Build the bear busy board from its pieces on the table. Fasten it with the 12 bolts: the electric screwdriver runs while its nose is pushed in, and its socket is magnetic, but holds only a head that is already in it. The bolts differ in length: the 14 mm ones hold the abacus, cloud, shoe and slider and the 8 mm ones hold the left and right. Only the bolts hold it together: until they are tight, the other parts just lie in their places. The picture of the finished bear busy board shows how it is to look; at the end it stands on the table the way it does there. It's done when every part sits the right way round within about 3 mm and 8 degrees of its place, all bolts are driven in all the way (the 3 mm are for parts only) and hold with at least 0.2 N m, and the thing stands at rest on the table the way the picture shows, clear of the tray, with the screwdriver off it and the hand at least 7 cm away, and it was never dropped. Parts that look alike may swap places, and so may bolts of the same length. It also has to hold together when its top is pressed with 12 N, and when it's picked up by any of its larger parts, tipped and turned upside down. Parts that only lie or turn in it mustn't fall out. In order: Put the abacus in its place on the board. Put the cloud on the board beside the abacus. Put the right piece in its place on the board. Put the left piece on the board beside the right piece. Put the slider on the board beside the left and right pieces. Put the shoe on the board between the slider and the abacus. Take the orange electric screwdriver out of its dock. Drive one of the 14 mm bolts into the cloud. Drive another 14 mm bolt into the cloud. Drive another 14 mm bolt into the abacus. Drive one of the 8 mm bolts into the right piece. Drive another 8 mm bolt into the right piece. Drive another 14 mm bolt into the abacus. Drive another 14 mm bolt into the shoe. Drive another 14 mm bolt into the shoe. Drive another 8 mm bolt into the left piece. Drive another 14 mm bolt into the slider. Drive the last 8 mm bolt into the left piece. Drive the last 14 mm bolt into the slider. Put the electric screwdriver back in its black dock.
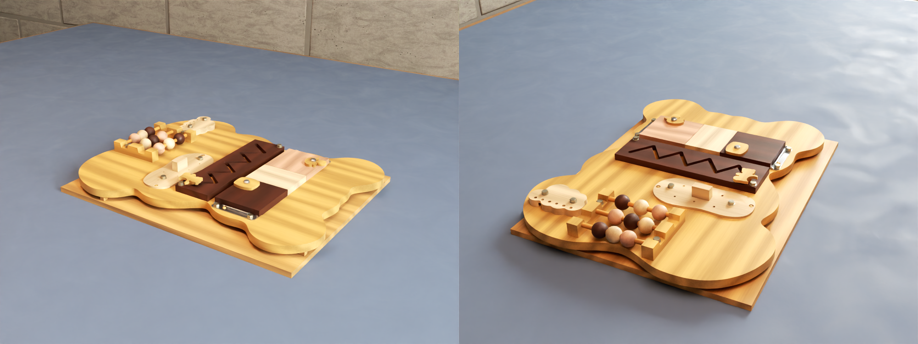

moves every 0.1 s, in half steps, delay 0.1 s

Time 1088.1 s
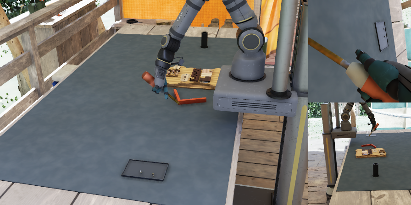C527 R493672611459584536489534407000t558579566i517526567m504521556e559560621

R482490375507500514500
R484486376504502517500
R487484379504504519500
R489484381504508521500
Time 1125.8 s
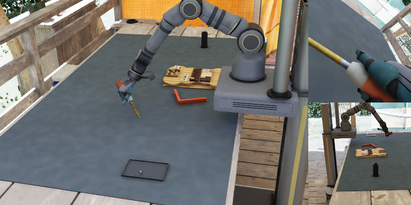C527 R463692630500600499415499447000t558579565i517526567m504521556e534588628

hold
hold
hold
hold
hold
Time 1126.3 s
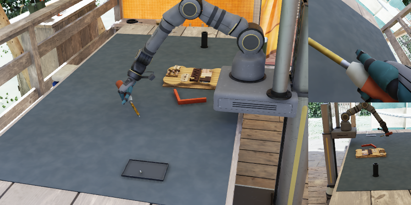C527 R463692630500600499415500447000t558579565i517526567m504521556e534588629

hold
hold
hold
hold
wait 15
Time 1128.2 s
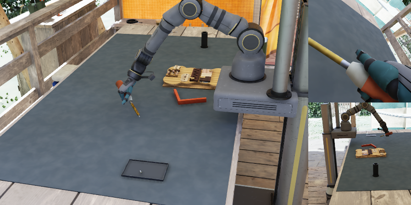C527 R463692630500600499415500447000t558579565i517526567m504521556e534588629

hold
hold
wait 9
R503494507
R518480532501492504500
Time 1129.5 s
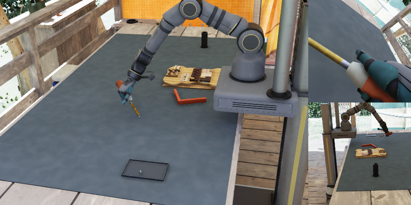C527 R463692630500600499415500447000t558579565i517526567m504521556e534588629

R534464562502484511500
R544452583501478515500
R546448590503478517500
R548450590503478517500
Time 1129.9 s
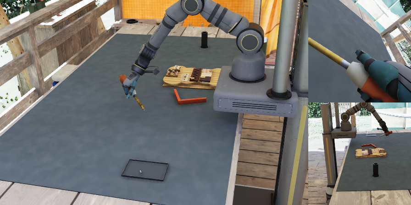C527 R468687639495600500419496441000t558579565i517526567m504521556e537584634

R550452591504478517500
R554456591504478517500
R554458591506476520500
R556462590506476520500
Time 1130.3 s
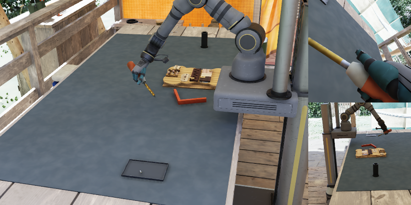C527 R476679655484599501429489430000t558579565i517526567m504521556e544579641

R558462590508478520500
R561464589508480522500
R563466589509480522500
R565468590509480522500
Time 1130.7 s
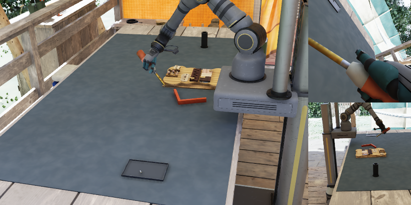C527 R486672671470595503442484420000t558579565i517526567m504521556e549577648

R567468588511482523500
R569472588511484525500
R571474589513486525500
R573476589515488528500
